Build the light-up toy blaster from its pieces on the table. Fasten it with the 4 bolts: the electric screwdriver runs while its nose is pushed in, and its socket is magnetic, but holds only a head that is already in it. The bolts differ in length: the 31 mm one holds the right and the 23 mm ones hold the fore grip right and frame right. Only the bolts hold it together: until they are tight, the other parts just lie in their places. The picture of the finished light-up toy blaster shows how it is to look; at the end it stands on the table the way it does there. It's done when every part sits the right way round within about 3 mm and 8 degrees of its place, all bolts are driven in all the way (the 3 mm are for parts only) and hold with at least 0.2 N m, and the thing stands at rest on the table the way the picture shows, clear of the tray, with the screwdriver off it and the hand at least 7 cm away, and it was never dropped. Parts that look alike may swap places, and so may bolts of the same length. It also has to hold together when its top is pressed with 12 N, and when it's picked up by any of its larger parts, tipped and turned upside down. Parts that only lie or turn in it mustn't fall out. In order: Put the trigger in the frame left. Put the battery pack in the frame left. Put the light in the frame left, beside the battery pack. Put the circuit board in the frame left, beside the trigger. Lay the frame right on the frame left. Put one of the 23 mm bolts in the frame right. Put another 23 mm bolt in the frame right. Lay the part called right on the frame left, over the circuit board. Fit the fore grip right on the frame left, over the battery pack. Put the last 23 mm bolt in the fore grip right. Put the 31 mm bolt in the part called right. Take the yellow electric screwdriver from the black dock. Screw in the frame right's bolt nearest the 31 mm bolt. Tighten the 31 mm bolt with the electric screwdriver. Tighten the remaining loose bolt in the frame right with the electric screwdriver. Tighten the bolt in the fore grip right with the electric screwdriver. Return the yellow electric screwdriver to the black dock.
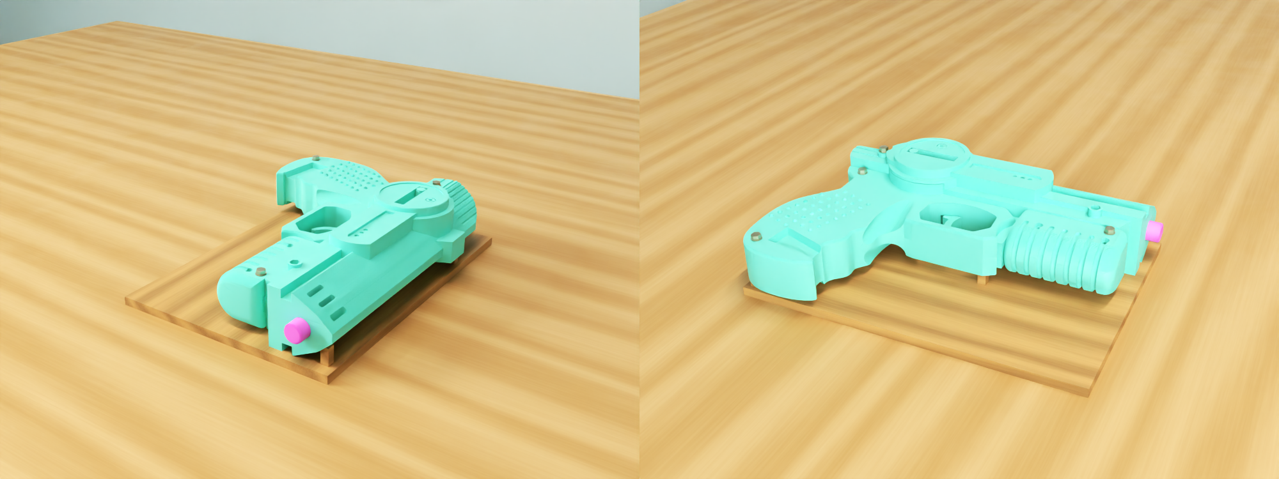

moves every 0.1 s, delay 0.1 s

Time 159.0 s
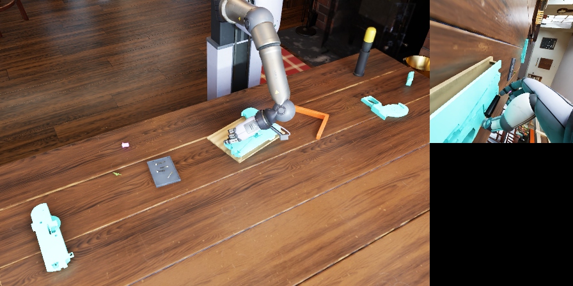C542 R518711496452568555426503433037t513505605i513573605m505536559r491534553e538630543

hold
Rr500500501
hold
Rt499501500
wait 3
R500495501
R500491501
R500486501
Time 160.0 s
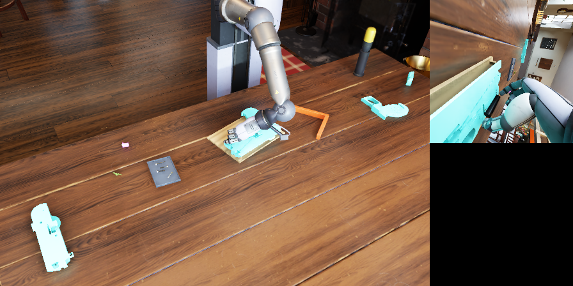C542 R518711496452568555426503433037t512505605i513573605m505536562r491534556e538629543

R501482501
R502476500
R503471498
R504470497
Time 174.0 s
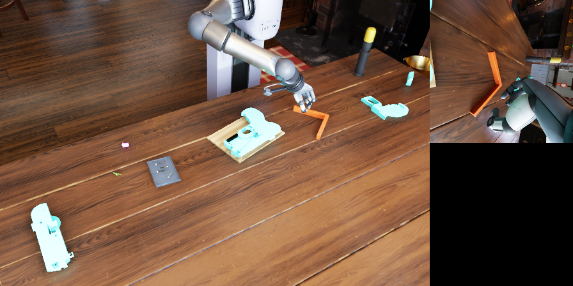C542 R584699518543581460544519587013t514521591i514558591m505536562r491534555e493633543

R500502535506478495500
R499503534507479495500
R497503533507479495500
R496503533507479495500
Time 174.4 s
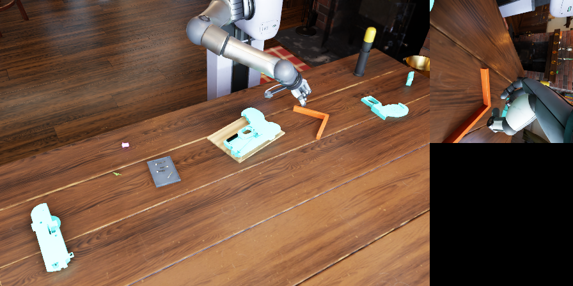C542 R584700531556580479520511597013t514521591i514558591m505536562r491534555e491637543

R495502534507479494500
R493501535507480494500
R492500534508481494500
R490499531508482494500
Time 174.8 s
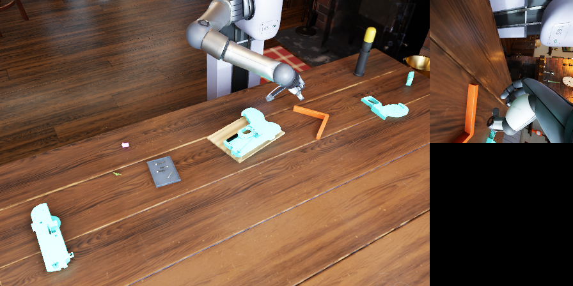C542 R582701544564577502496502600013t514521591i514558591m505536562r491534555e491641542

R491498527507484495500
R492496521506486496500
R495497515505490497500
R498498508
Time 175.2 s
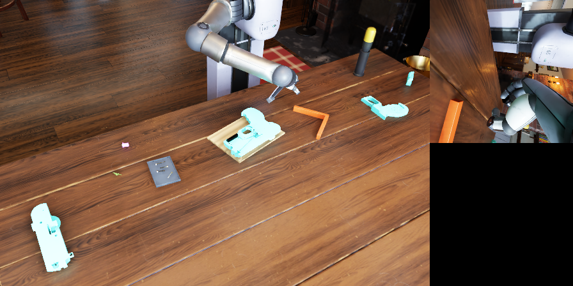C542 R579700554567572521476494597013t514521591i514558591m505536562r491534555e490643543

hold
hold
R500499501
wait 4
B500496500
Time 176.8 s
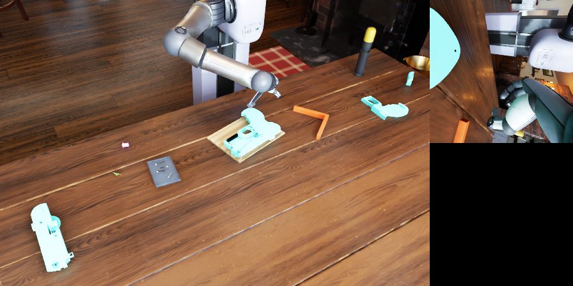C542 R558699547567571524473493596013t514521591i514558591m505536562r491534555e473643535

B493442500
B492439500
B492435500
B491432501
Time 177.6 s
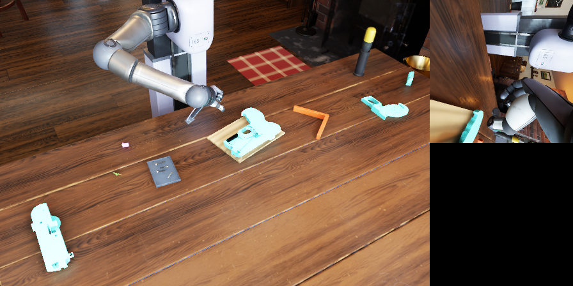C542 R506699525567571524473493596013t514521591i514558591m505536562r491534555e422643514

B491427501
B491429500
B491431500
B492433501
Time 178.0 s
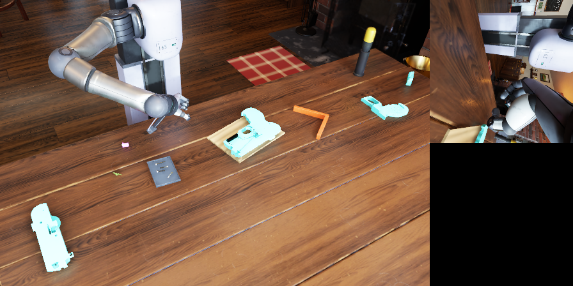C542 R477699513567570524473493596013t514521591i514558591m505536562r491534555e394643502

B492435501
B492439500
B493443500
B494448500
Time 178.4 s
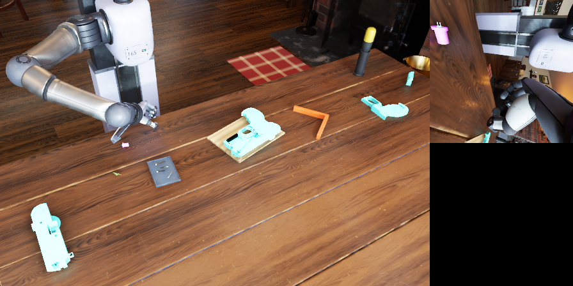C542 R452699502567570524473493596013t514521591i514558591m505536562r491534555e368643491

B494453500
B495459500
B496465501
B496471501
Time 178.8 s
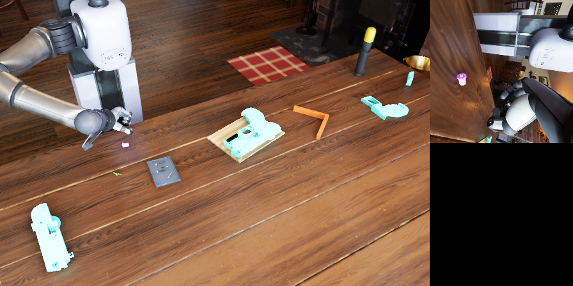C542 R434699494567570524473493596013t514521591i514558591m505536562r491534555e349643482

B497477500
B498484500
B499491500
hold
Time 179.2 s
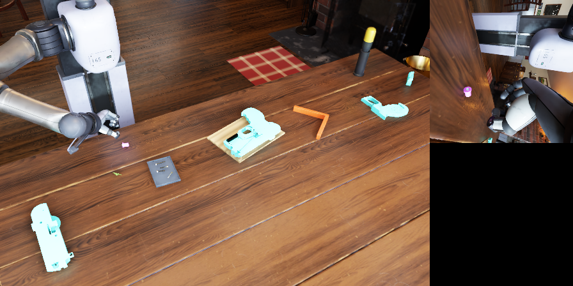C542 R426699491567570524473493596013t514521591i514558591m505536562r491534555e339643478

hold
hold
hold
hold
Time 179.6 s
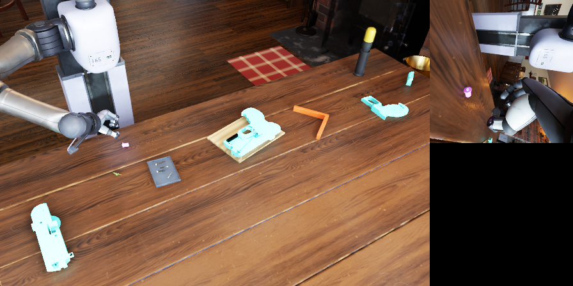C542 R426699491567571524473493596013t514521591i514558591m505536562r491534555e339643478

hold
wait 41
R502505502
R504512505
R506522508500499500500
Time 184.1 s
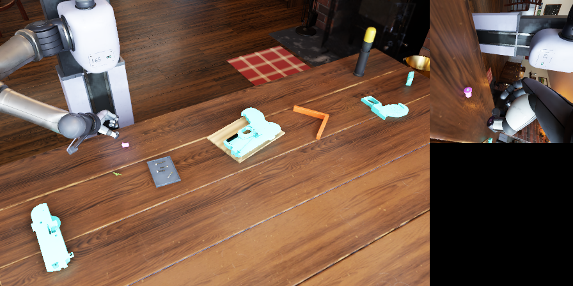C542 R426700491567571524473493596013t514521591i514558591m505536562r491534555e339644478

R508529511
R507532511499499500500
R506530510
R504525507
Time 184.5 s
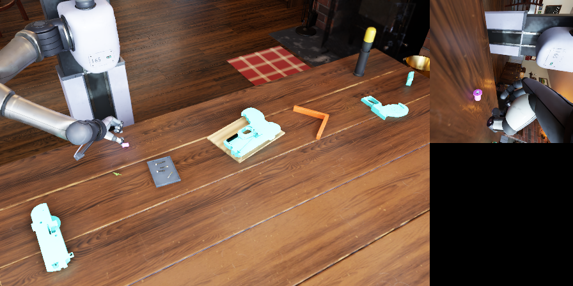C542 R428709494566571525472493596013t514521591i514558591m505536562r491534555e342647477

R502520505
R501515503
R500512502500499500500
R501509501
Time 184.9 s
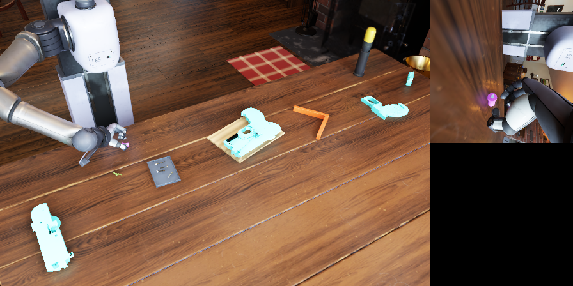C542 R429717496566571525472493596013t514521591i514558591m505536562r491534555e345650476

R501506501
R501504501
hold
hold
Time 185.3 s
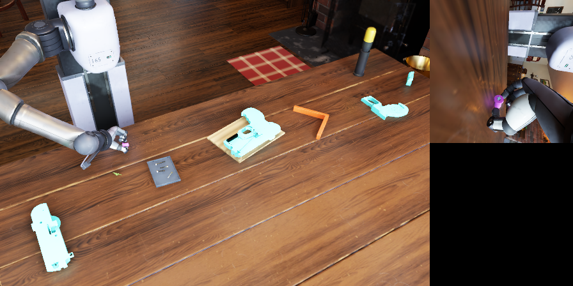C542 R429720496566570526471493595013t514521591i514558591m505536562r491534555e346652476

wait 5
Rt500505500i500495500
hold
Ri500495500
Ri500495500
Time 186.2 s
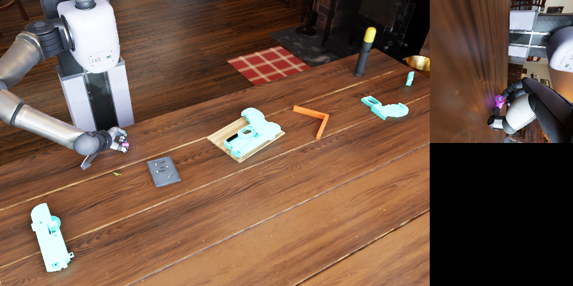C542 R429720496566571525471493595008t514524591i515554592m505536562r491534555e346652476

Rt500501500i500495500
Rt500502500i500495500
Rt500503500i500495500
Rt500499499i500499499
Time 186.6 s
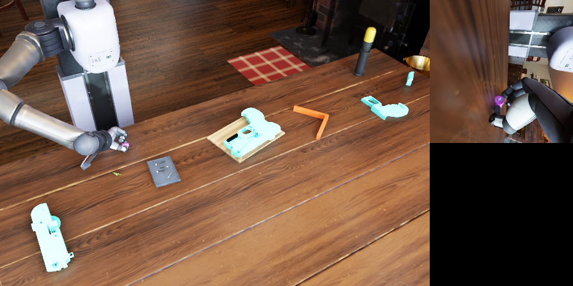C542 R429720496566571525471493595004t514526591i515549592m505536562r491534555e346652476

Rt501502498i501497498m500500498r500500498
Rm500500497
Rt501504499r500500497
Rt500503499i500497499m500500497
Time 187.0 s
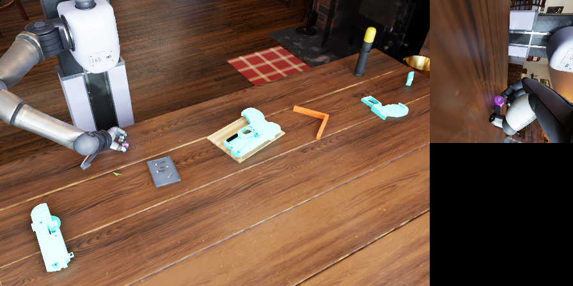C542 R429720496566571525471493595003t515526590i516548592m505536560r491534554e346652476

Rr500500498
Ri500496499m500500498r500501498
Rm500501498
Rr500501498
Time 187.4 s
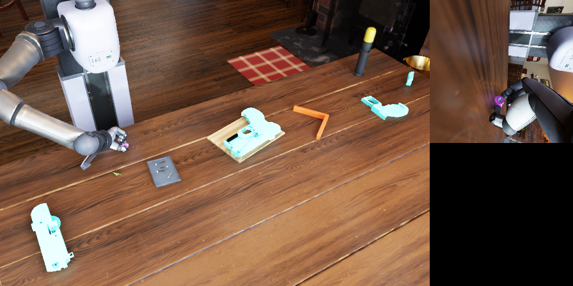C542 R429720496566571525471493595003t515527590i515548592m505536557r491534551e346652476

hold
Ri501497498
hold
R501498501
R501495501
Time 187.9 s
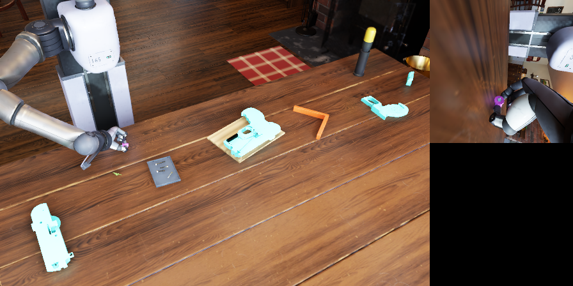C542 R429720496566571525471493595003t515526590i516548592m505537556r491535549e346652476

R501492501499501502500
R500492501498501504500
R501494501498500507500
R501496501497500510500
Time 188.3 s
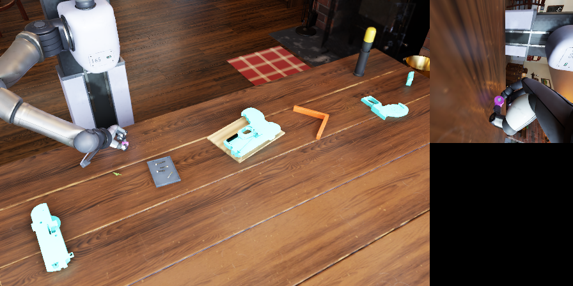C542 R429718496565572524471493596003t515526590i516548592m505537556r491535549e346650476

R501497501497500512500
R500497502496500514500
R500497501496500515500
R500498501495500515500
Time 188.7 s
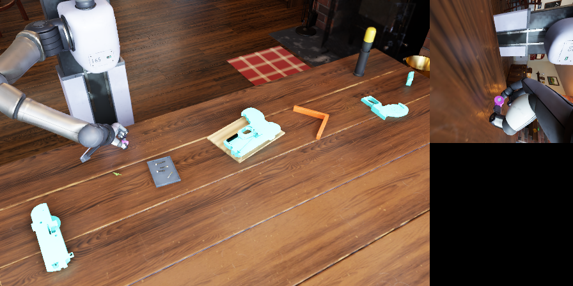C542 R429717496555581521472493596003t515526590i516548592m505537556r491535549e350646475

R501498501495500515500
R501499501495500516500
R502499501496500516500
R501499500496500516500
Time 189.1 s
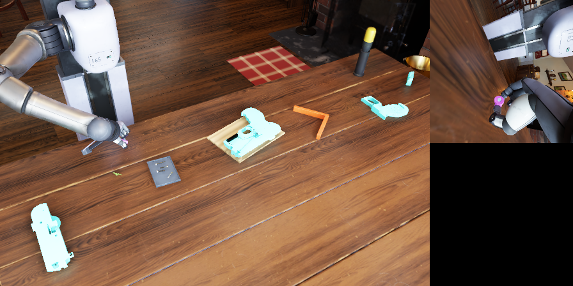C542 R428717496538591517474494596003t515526590i516548592m505537556r491535549e356641474

R501499500496500515500
R501499501495500515500
R502499501495500515500e523494501
R501499502495500516500
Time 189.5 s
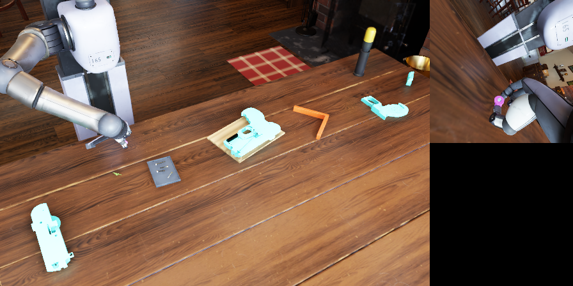C542 R428717495520597512475493597003t515526590i516548592m505537556r491535549e364637474

R501499502495500516500t501503499
R501500502495500516500
R501500501496500515500
R501500501496500515500
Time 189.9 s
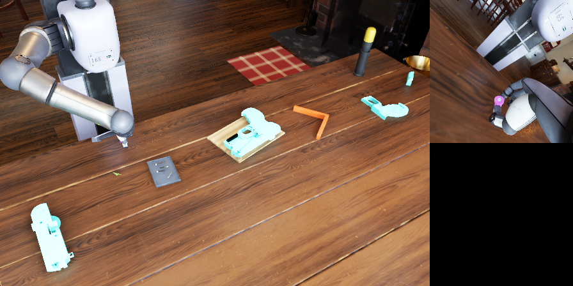C542 R427717495501600506476494597003t515526590i516548592m505537556r491535549e373635475

R501500501496500515500
R501500501495500516500
R501500502495500516500
R501500501495500516500
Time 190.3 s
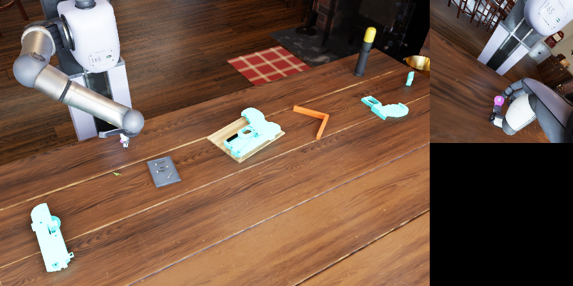C542 R426717495482598501477495597003t515526590i516548592m505537556r491535549e382634477

R501500501496500515500
R501500501496500515500
R501500501495500515500
R501500501495500516500
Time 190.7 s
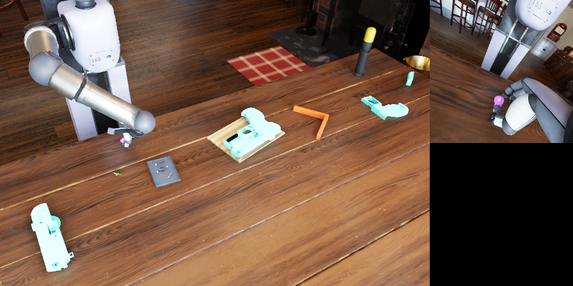C542 R426717495464593496478496598003t515526590i516548592m505537556r491535549e391635479

R501501501495500515500
R500501501496500514500
R500501501497500511500
R500501501497500509500
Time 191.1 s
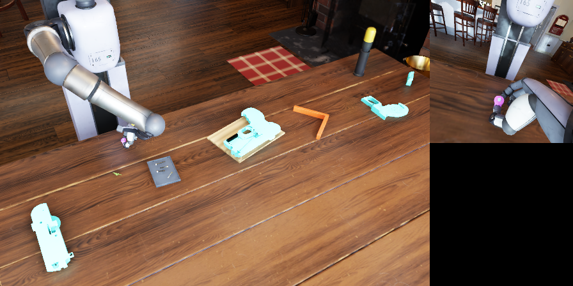C542 R425717495447584491479497598003t515526590i516548592m505537556r491535549e399638483

R500500501498500507500
hold
hold
hold
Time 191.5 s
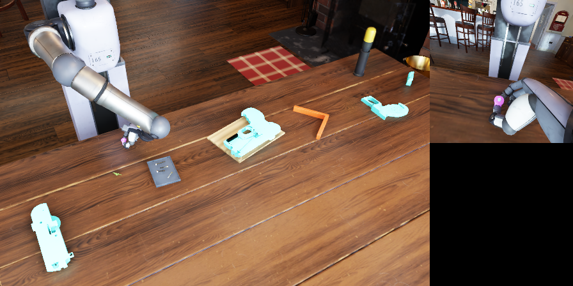C542 R425717495439579489479498598003t515526590i516548592m505537556r491535549e402640485

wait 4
R500500500
R500503500
R500506500
R500507501
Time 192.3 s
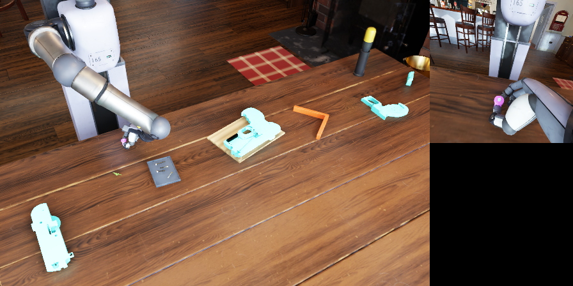C542 R425718495439579489479498598003t515526590i516548592m505537556r491535549e402640485

R501505501
R500503501
R500502501
R500502501i500496498
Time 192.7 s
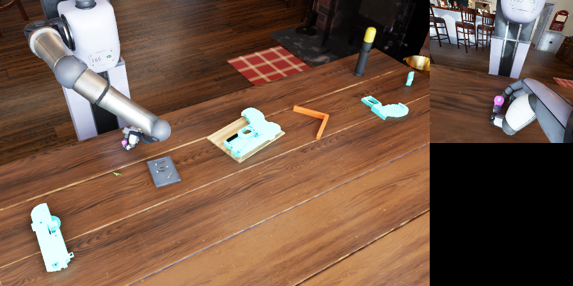C542 R425720495439579489479498598003t515526590i516548592m505537556r491535549e403642485

R500502501
hold
hold
Rt500503500
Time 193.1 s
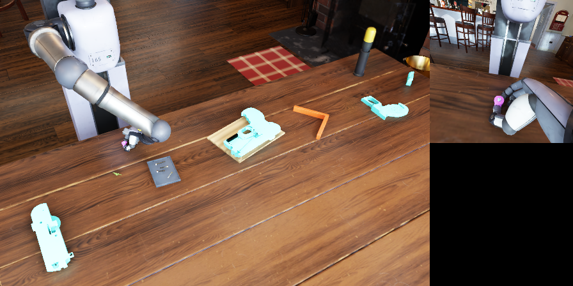C542 R425720495439579489479498598003t515526590i515547592m505537556r491535549e403642485

hold
Rt500503499
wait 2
Ri501497498
Rt500501500i500499500
Rt500499500i500501500
Rt500498500i500502500
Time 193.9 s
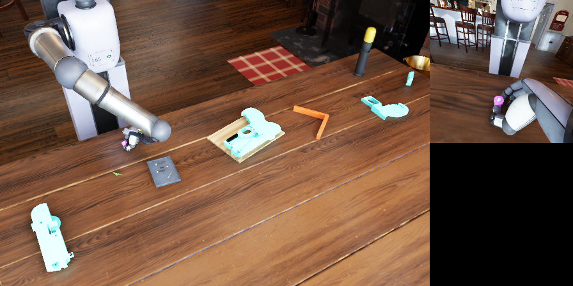C542 R425720495439579489479498598004t515526591i515548592m505537556r491535549e403642485

Rt500496500i500503499
Rt500496500i499504500
Rt499495500i498508500m500500503r500499503
Rt499499500i499507500m500499504r500499504
